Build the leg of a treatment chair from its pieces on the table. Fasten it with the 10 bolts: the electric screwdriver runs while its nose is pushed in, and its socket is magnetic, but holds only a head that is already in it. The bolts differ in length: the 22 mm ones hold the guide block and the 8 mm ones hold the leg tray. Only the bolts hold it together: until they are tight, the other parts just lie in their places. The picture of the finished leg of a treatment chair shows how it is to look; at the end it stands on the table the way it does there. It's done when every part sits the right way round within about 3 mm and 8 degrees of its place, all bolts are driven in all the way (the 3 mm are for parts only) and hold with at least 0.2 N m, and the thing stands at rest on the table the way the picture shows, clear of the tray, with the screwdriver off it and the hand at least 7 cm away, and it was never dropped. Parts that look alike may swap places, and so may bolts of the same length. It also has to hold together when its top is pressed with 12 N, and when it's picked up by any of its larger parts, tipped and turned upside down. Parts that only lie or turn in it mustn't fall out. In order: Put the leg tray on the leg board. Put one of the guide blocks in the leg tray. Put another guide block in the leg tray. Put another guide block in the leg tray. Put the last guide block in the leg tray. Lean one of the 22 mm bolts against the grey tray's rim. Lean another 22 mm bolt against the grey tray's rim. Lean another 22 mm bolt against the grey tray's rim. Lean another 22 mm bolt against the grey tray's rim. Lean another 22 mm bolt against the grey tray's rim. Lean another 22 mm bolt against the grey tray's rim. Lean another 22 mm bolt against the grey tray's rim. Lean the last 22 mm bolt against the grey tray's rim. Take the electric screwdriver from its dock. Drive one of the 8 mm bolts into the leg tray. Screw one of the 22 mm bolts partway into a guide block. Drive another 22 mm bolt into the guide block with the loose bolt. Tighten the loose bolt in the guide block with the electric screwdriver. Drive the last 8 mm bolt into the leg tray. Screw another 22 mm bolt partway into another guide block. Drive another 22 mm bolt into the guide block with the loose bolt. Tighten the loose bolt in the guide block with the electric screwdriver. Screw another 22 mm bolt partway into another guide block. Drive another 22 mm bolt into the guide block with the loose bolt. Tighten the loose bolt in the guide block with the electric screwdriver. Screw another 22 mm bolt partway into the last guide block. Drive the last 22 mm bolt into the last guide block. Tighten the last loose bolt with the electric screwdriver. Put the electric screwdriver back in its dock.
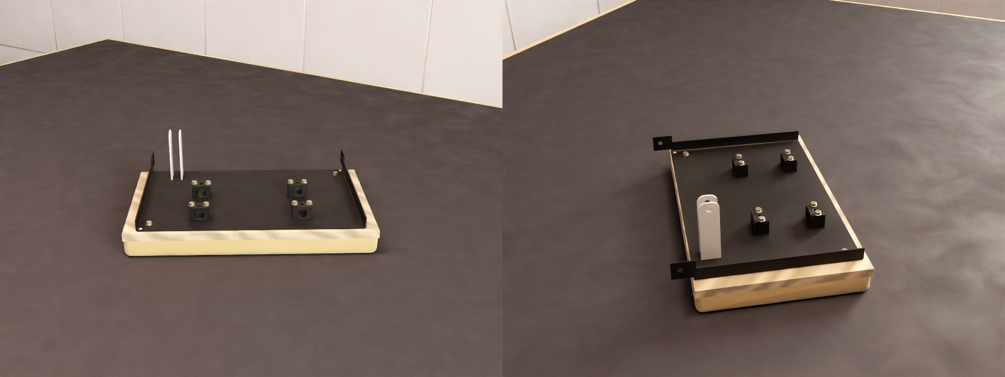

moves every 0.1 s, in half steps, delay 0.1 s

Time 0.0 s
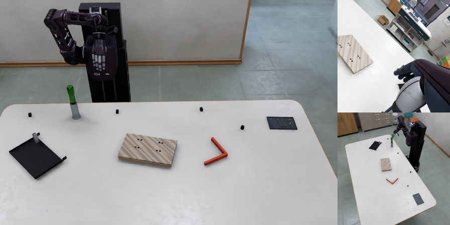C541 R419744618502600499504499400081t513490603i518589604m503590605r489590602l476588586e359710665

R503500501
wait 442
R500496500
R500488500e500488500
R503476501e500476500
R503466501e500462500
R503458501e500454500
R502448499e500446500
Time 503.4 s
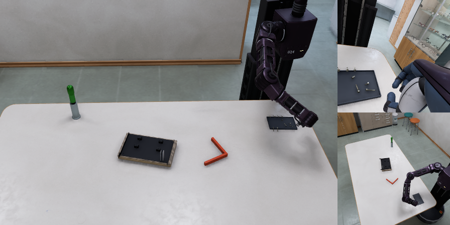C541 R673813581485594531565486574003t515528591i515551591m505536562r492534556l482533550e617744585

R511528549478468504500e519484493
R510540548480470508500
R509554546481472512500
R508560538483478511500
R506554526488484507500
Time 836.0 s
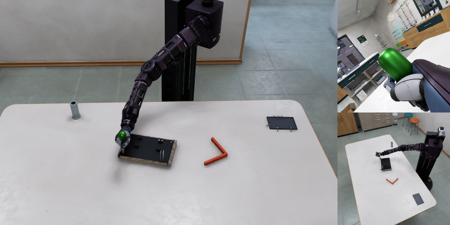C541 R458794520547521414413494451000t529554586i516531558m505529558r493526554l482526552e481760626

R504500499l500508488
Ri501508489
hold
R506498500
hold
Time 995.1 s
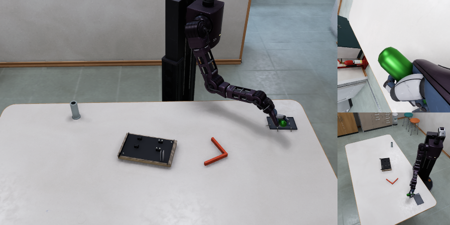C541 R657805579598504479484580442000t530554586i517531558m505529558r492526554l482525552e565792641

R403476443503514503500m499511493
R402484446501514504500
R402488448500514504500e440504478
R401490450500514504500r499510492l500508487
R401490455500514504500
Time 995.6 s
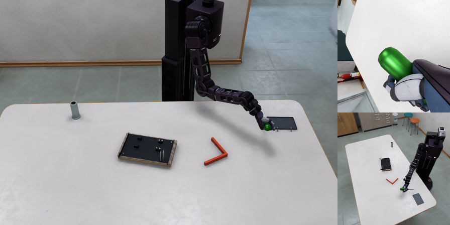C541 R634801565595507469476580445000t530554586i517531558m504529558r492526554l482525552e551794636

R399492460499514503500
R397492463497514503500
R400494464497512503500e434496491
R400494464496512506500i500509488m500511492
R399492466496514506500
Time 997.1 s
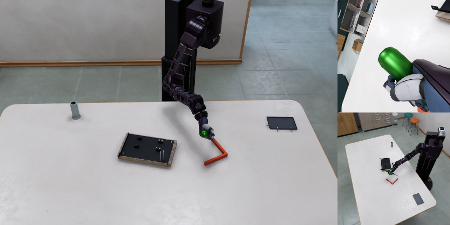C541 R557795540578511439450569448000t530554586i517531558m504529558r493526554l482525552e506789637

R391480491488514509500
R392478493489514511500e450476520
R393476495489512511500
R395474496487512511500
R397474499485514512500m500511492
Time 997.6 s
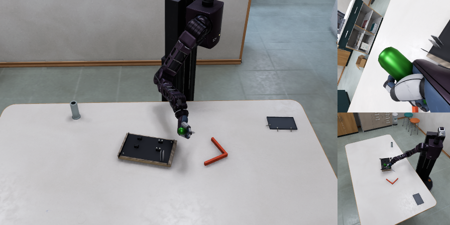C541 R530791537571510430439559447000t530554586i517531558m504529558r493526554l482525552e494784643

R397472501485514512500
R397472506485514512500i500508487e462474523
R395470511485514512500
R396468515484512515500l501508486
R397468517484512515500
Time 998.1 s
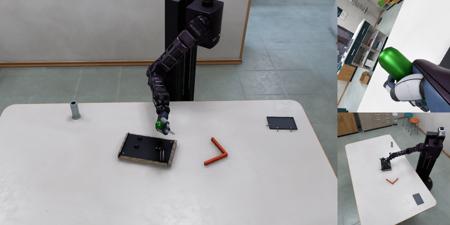C541 R504785537562507422428546448000t530554586i517530558m505529558r493526554l482525552e485778649

R400468518482514515500
R397474521481516518500
R398480525481514518500
R398488531482514520500
R408496534481514518500
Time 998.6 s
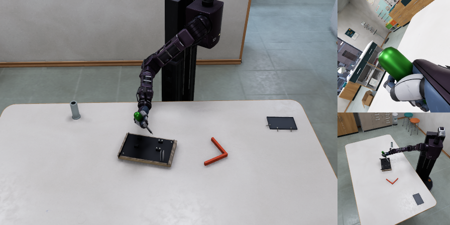C541 R478779541552503415418528450000t530554586i516530558m505529558r493526554l482525552e478773656

R436514527486510514500
R467524515
R491520504499502503500r498510492
hold
Ri501509488
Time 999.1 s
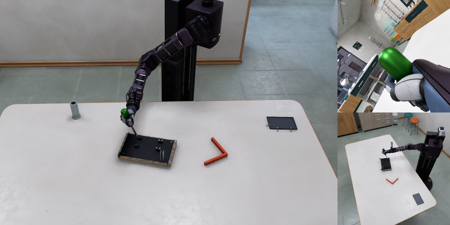C541 R463782545547499412413516454000t530554586i516530558m505529558r492526554l482525552e476770660

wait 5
Rr499510492l500508487
hold
hold
hold
hold
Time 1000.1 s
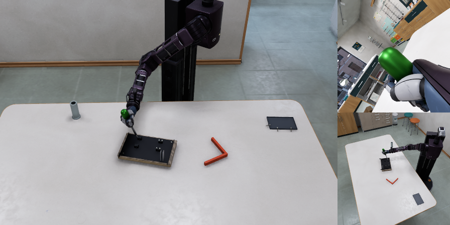C541 R463782545546499411413516454000t530554586i517530558m505529558r492526554l482525552e476771660

R503498503l501508487
R507498508
R509496512
R508496510
hold
hold
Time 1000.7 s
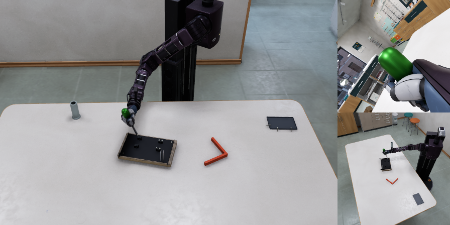C541 R464782547546499411413516454000t530554586i517530558m505529558r492526554l482525552e477771661

Ri500509488
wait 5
Rm500511493r499510493
hold
hold
R504500500
R504502499
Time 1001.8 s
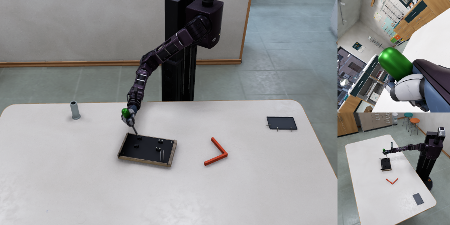C541 R464782547546499411413516454000t530554586i516531558m505529558r492526554l482525552e477771661

R504504499r499510492
R504504500
hold
hold
R503500501
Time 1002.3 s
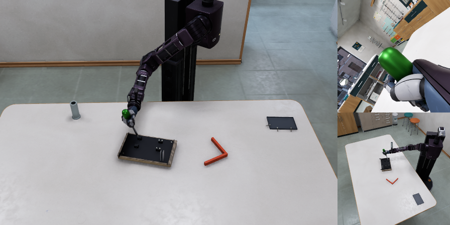C541 R464783546546499411413516454000t530554586i516531558m505529558r493526554l482525552e477772661

hold
R502500499
hold
R501498497m499511492
R501500497l500508487
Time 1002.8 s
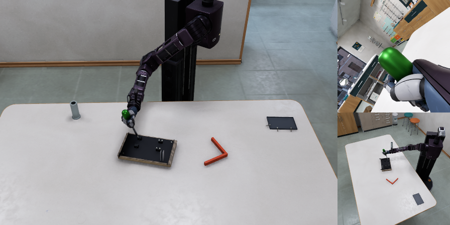C541 R464784546546499411413516454000t530554586i516531558m505529558r493526554l482525552e477772661

hold
hold
hold
hold
hold
hold
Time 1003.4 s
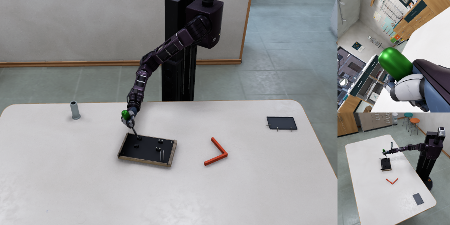C541 R464784546546499411413516454000t530554586i516531558m504529558r493526554l482525552e477771660

hold
hold
hold
Ri501508488
hold
Rm500511492l501508487
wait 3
R505498502499500503500
R508496505496500506500
R513494512493500509500
R518492519489500511500
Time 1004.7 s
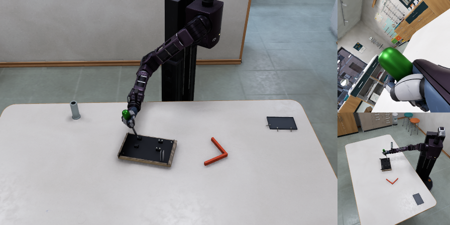C541 R464784546546498411412513454000t530554586i517531558m505529558r493526554l482525552e478772660

R525494525484500515500
R530494527481500518500
R531496531479500519500
R529498531479500519500
R526500528482500515500
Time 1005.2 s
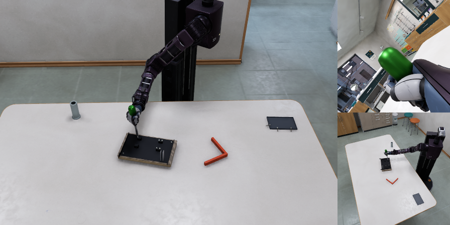C541 R470783552547492412412495454000t530554586i517530558m505529558r493526554l482525552e484779665

R519502521487500511500
R513502512494498507500r498510492
R507504506
hold
hold
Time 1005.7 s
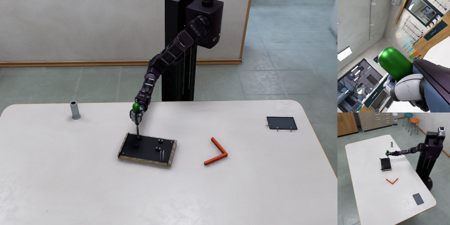C541 R472784555548488413412486454000t530554586i517530558m505529558r492526554l482525552e487782669

Rl500508487
Ri500509487
hold
hold
hold
Rr499510492
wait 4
R503498503m500511492
R503500503l501508487
R503502503
Rr499510492
hold
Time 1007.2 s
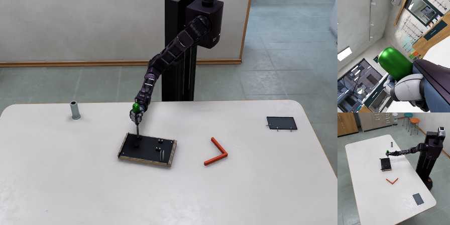C541 R472784555548488413412486454000t530554586i517530558m505529558r492526554l482525552e487782669

R502502499
R502500499
hold
hold
hold
hold
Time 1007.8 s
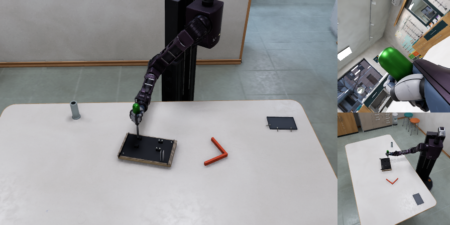C541 R472784555548489413412486454000t530554586i517530558m505529558r492526554l482525552e487782669

hold
hold
Ri501509488
hold
Re496496500
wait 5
Ri500509488
hold
Rl500508487
hold
hold
R503502501
Rm499511493
R504504500
R504504499
R504506499
hold
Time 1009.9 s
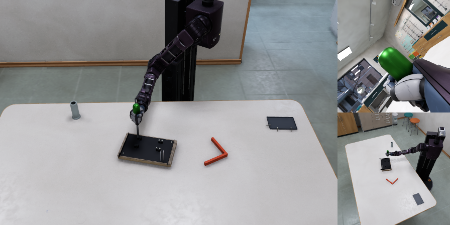C541 R473785555548489413413486454000t530554586i516531558m504529558r492526554l482525552e487782668

hold
R503504501m500511492
hold
R502506499
hold
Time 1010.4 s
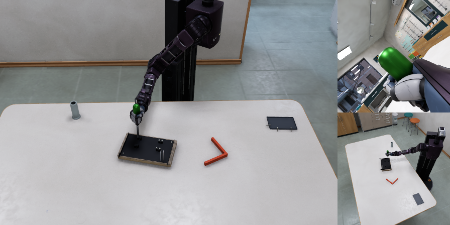C541 R473785555548489413413486454000t530554586i516531558m504529558r492526554l482525552e487782668

hold
Rl501508487
R504504499
R504504500
hold
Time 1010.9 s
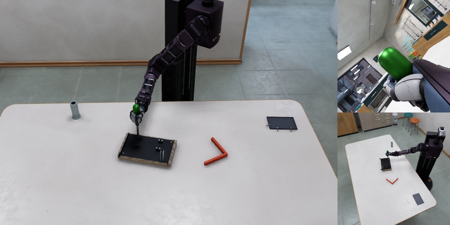C541 R473785555548490413413486454000t530554586i517531558m505529558r492526554l482525552e487782668

R503506503
hold
R501504502
hold
R502506499
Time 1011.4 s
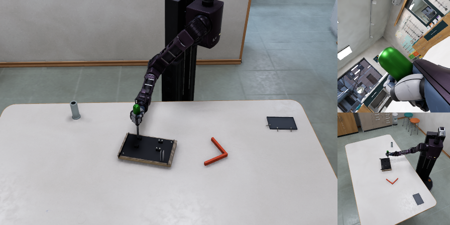C541 R473785555548490413413485454000t530554586i516531558m505529558r492526554l482525552e487782668

hold
hold
hold
Ri501508488
Rl500508487
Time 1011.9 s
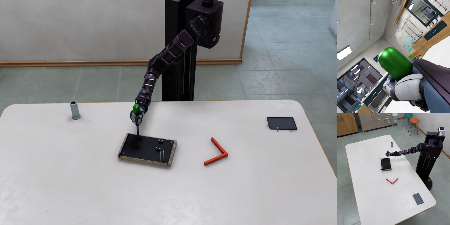C541 R473786555548490413413486454000t530554586i517531558m505529558r492526554l482525552e487782668

Rr499510493
hold
hold
hold
hold
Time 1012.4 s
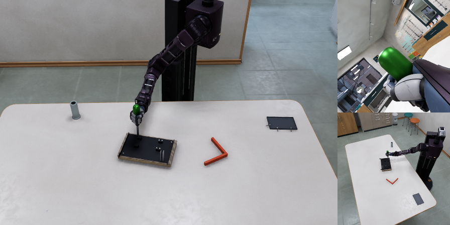C541 R473786555548490413413486454000t530554586i517531558m505529558r493526554l482525552e487782668

R503498503497496499500
R502492506497492499500
R504488505
R503486503500496500500r498510492
R505482502
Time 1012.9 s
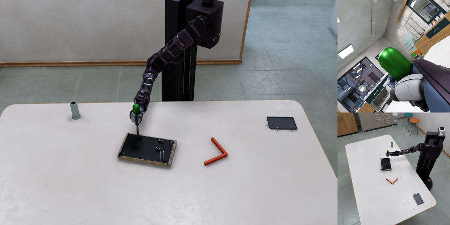C541 R473785556551489415414486451000t530554586i517531558m505529558r493526554l482525552e484780669

R505478502
R503486503
R503492501
Rr499510492
hold
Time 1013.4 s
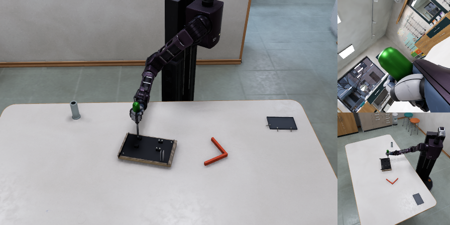C541 R473782556551489415414486450000t530554586i517530558m505529558r492526554l482525552e484779670

hold
hold
Ri500509487
hold
hold
hold
hold
hold
hold
hold
Rr499510492
hold
hold
hold
hold
Rl501508487
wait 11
Rm500510492
hold
hold
hold
hold
hold
hold
hold
Rm500511492
hold
hold
hold
hold
hold
hold
hold
hold
hold
Ri501509488
hold
hold
Rl500508487
hold
hold
hold
hold
Rm499511493
hold
hold
hold
hold
hold
hold
hold
hold
hold
hold
Rm500511492
hold
Rl501508486
hold
hold
hold
hold
hold
hold
hold
Ri500509487
R507496502501498502500
R521490509500494504500
R541488516497486510500
R567498530495476515500
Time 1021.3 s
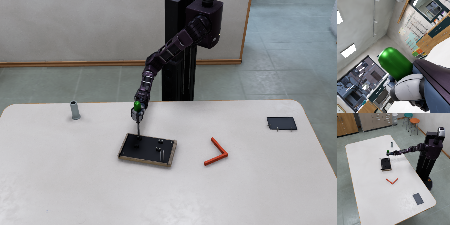C541 R474782556553489416415485449000t530554586i516530558m505529558r492526554l482525552e483778670

R585510538495468519500
R596518542495464521500l500508487
R598518543495462521500
R601520544494462524500
R601520544494462524500
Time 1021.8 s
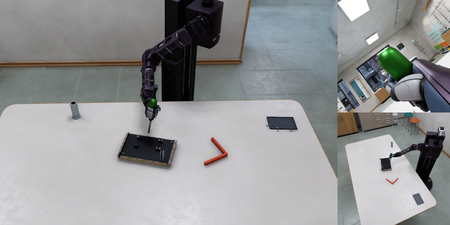C541 R496785566575495434436470430000t530554586i516530558m505529558r492526554l482525552e479773675

R600520542494462524500
R600518542495462521500m500510492
R598520543495462521500
R600520542494462524500
R598520543494462524500
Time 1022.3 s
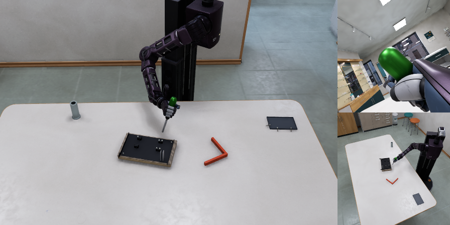C541 R520790577591507459465458416000t530554586i516530558m505529558r492526554l482525552e476769675

R598518543494462524500
R598520543494462524500
R600522542494462524500
R600522542494462524500e496498452
R602520542494462524500
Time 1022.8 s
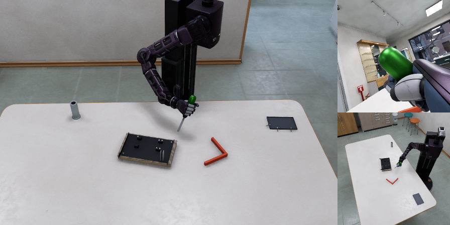C541 R543796588596523487500450413000t530554586i516530558m505529558r492526554l482525552e473766667

R601520540494462524500
R601518540493462522500
R601520540494462524500m500511492
R603518544494462524500i501509488
R605518543492464524500
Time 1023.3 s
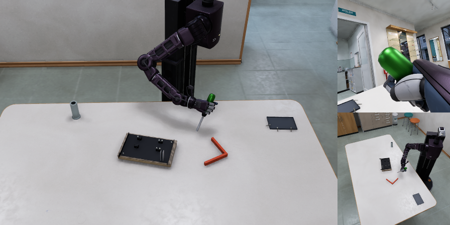C541 R567802598591539515535449421000t530554586i516530558m505529558r492526554l482525552e474766652

R607518544492464523500l501508486
R605518543494464524500
R603518544494462524500
R601518544492462524500m499511492
R600518542492464523500
